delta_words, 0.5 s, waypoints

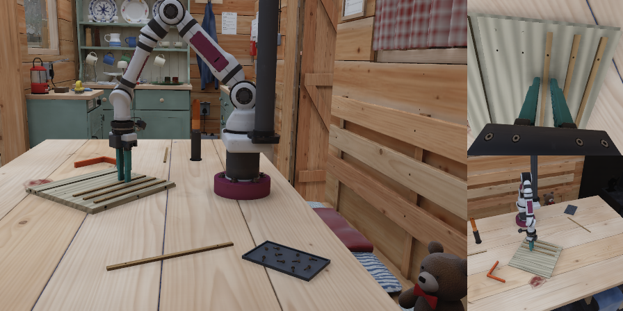R -323 357 1249, 0 100 0, 82 0 -57, 19. Camera 1149, 1 22 98, 100 -2 0

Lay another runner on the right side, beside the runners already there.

R right 12 up 39 away 94 cw 31 open 26
